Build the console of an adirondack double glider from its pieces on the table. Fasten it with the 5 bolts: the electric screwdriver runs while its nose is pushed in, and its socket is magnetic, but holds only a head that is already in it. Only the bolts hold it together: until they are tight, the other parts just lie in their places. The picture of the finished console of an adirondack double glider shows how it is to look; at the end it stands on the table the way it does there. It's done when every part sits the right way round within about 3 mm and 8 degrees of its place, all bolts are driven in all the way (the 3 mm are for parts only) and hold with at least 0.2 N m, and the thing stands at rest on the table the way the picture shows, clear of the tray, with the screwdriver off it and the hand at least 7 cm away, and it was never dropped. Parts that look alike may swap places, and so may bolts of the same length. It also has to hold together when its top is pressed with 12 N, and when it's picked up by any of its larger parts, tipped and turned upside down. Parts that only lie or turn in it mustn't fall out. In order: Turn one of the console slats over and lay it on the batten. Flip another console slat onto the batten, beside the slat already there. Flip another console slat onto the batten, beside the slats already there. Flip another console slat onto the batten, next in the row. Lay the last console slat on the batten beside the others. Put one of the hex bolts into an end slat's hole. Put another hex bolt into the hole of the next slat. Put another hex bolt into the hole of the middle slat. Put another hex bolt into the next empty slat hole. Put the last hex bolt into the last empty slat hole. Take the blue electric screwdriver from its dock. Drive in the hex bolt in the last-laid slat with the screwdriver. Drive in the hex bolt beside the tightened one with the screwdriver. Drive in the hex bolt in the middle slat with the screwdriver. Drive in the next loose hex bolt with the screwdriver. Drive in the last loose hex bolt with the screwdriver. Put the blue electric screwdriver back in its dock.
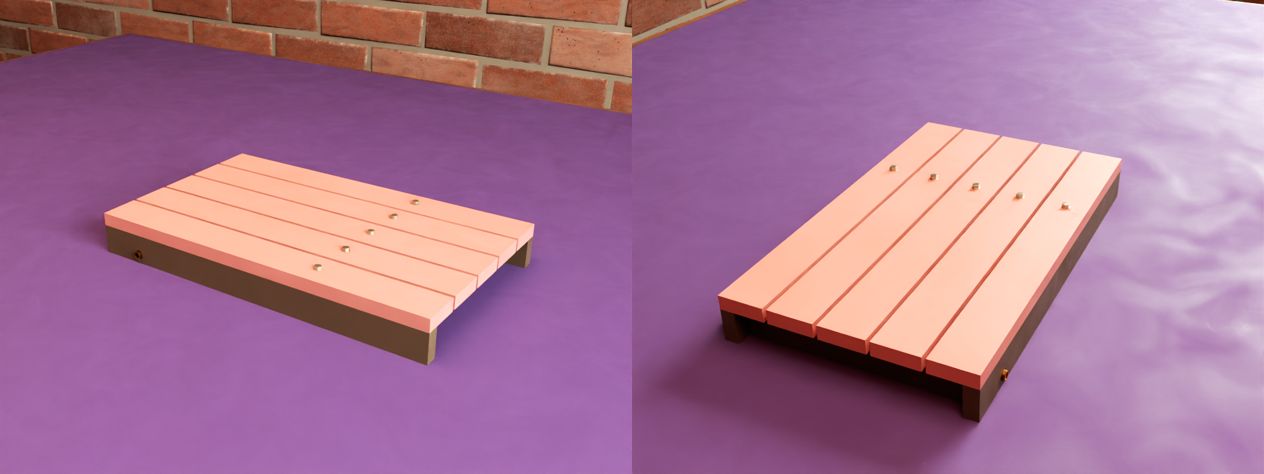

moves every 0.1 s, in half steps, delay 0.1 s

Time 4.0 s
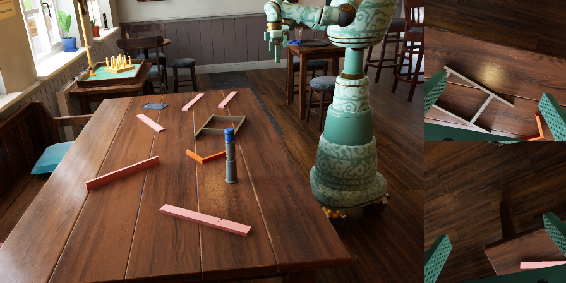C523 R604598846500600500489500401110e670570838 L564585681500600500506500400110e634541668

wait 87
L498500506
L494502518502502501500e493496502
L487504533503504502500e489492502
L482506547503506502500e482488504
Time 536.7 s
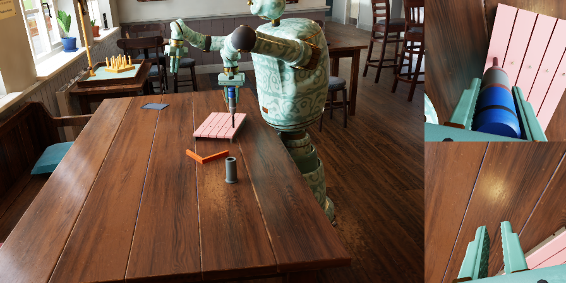C523 R442604736480598493576520562016e486580797 L513628669500600500404500529035e524549602

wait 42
L501504498
L501500498
L502496501
L502494501
L502490501
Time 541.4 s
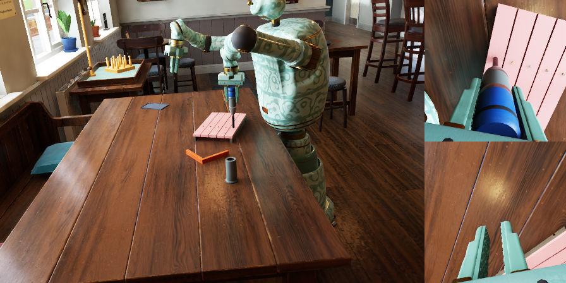C523 R442604736480598493576520562016e486580797 L513627669500600501404500529035e524548601

L502482501
L502468501
L503458500
L500454493
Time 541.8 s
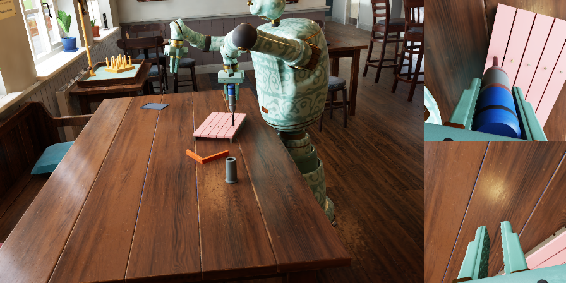C523 R442604736480598493576520562016e486580797 L514624669500600501404500529035e525546601

L498456473500496500500
L496466449500490500500
L496478422500484500500
L495488404500482500500
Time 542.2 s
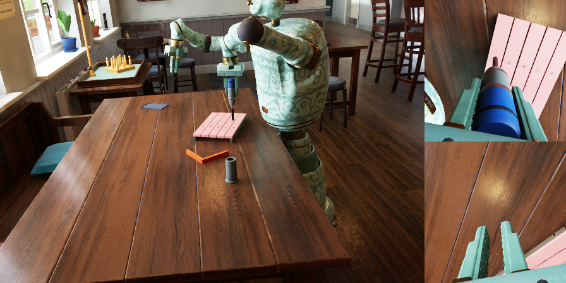C523 R442604737480598493576520562016e486580797 L513616664500600501403500526035e531541596

L494490395500480500500
L494490395498480499500
L494490395498480499500
L494490395497482500500
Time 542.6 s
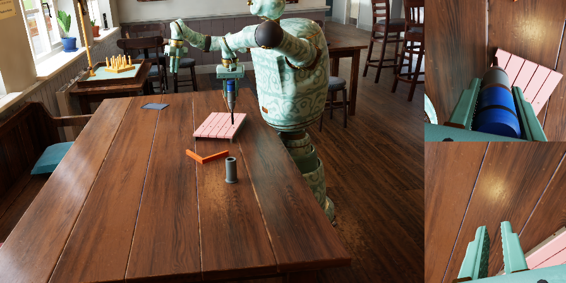C523 R442604736480598493576520562016e486580797 L512614643500600502401500512035e546544580

L494490395497482500500
L494490395498480499500
L493490397498480499500
L491490396497480500500
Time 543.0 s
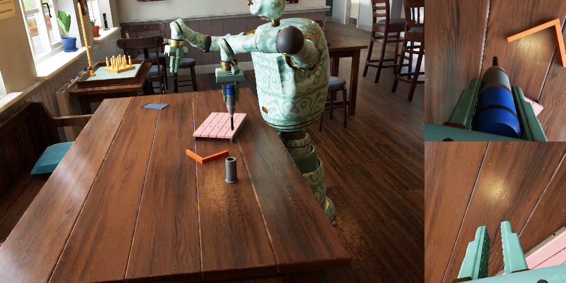C523 R442604736480598493576520562016e486580797 L510612621500600501400500499035e561549569

L491490396497480500500
L493490397500480500500
L494490395500480500500
L492490394497480500500e532510491
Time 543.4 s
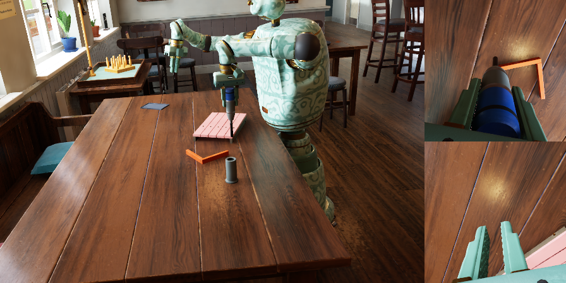C523 R442604736480598493576520562016e486580797 L509610599500600501401501484035e572554564

L491490396497480500500
L491488396497482500500
L493490397498482499500
L494498402498482499500
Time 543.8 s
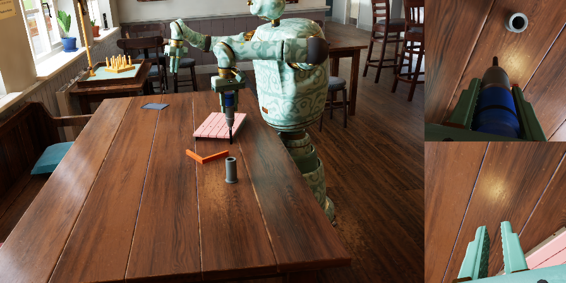C523 R442604736480598493576520562016e486580797 L507608574500600501405501469035e578557562

L494518422497484500500
L497540448497490500500
L499552474
L499556492499498502500
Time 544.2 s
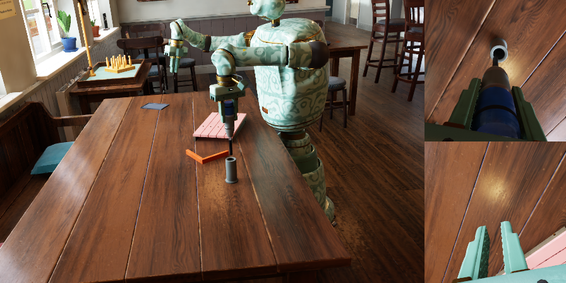C523 R442604736480598493576520562016e486580797 L506613560501600501408501461035e578559561

L500550500
L502542501e498508499
L502534501
L500528503
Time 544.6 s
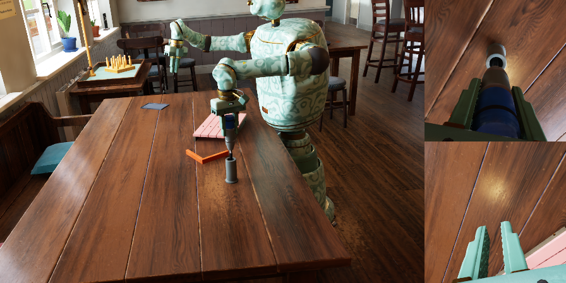C523 R442604736480598493576519562016e486580797 L506624559500600500408500460035e578563561

L502516501
hold
hold
hold
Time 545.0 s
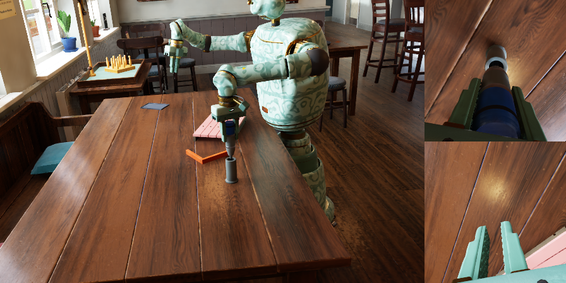C523 R442604736480598493576519562016e486580797 L506628559500600500408500460035e578564560

hold
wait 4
L499500502
L499504502
L500506500
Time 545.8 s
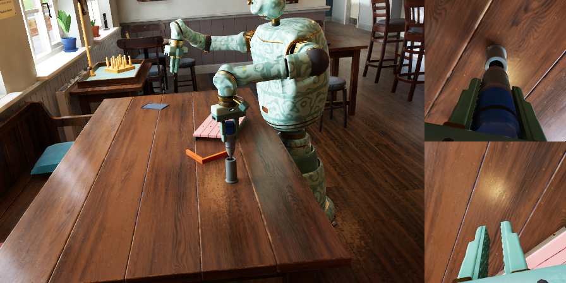C523 R442604736480598493576519562016e486580797 L506629559500600500408500460035e578564560

L500508500
L500508500
L500508500
L502506501
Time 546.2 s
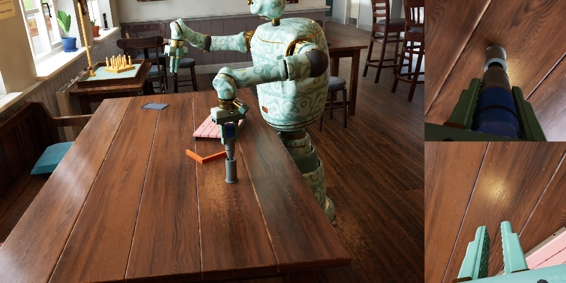C523 R442604736480598493576519562016e486580797 L506631559500600500408500460035e577565560

L502506501
L502506501
L502506501
L502506501
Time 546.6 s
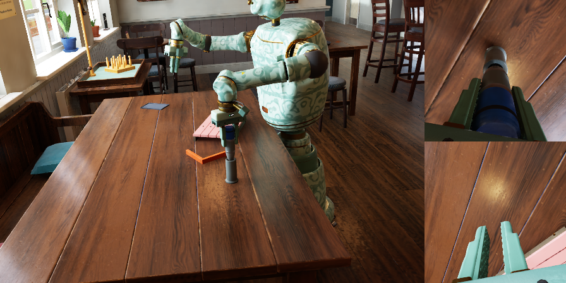C523 R442604736480598493576519562016e486580797 L506633559500600500408500460035e577566560

L502508501
L502508501
L500506500
hold
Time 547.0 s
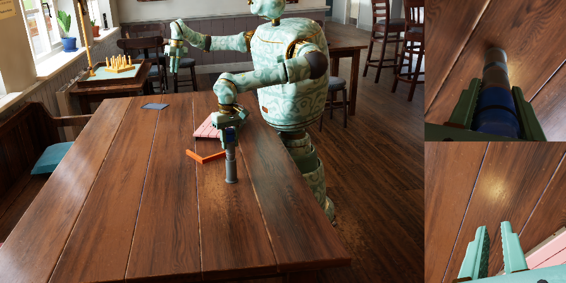C523 R442604736480598493576520562016e486580797 L506635559500600500408500460035e577567560

L502496501500500500500
hold
hold
hold
hold
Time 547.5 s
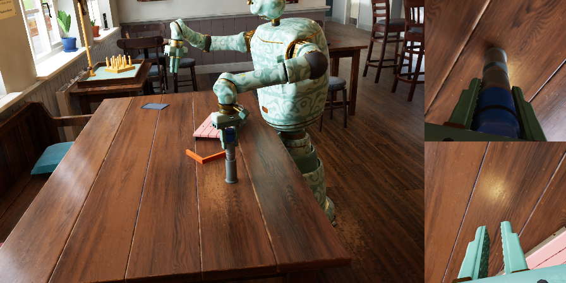C523 R442604736480598493576519562016e486580797 L506635559500600500408500460035e577567560

hold
hold
L500498503500500500523
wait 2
L501500498
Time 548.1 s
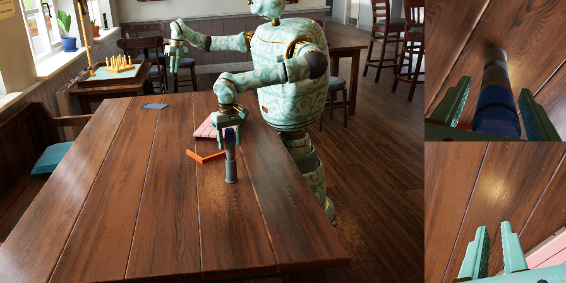C523 R442604736480598493576520562016e486580797 L506635559500600500408500460058e577566560

L501492498
L500474500
L502452501
L500434503
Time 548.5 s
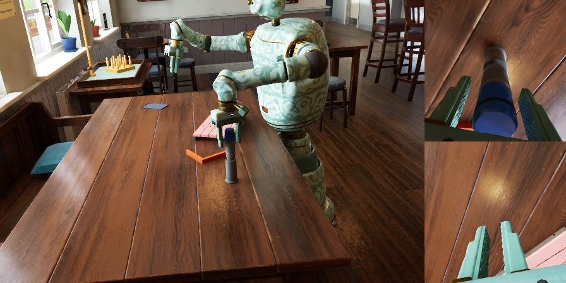C523 R442604736480598493576519562016e486580797 L506631559500600500408500460058e577566560

L499424502
L500422500
L500432500
L500446500
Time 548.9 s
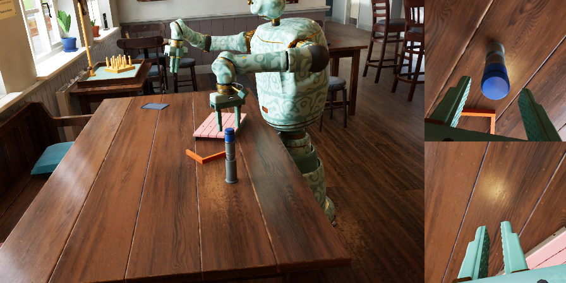C523 R442604736480598493576520562016e486580797 L506616559500600500408500460058e578561561

L500466500
L503484500
hold
hold
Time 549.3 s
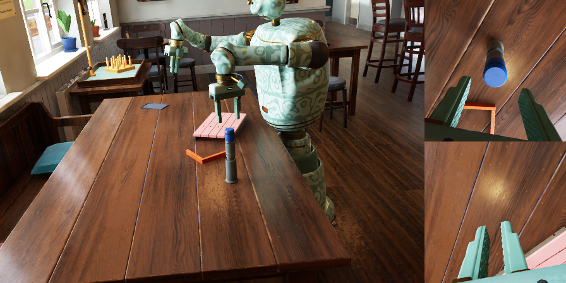C523 R442604736480598493576519562016e486580797 L506610559500600500408500460058e578559561

hold
hold
hold
hold
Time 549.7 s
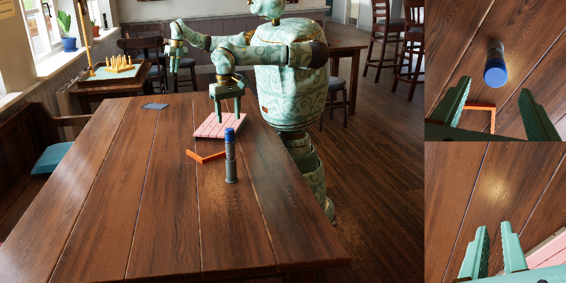C523 R442604736480598493576519562016e486580797 L506610559500600500408500460058e578559561

hold
hold
hold
hold
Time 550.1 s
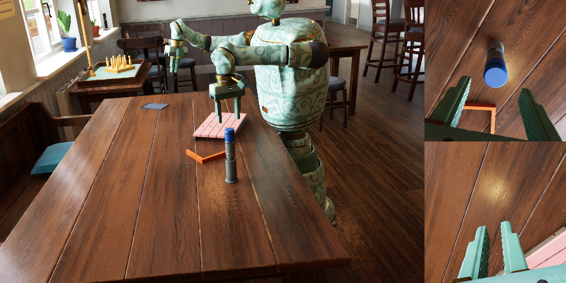C523 R442604736480598493576520562016e486580797 L506610559500600500408500460058e578559561

done
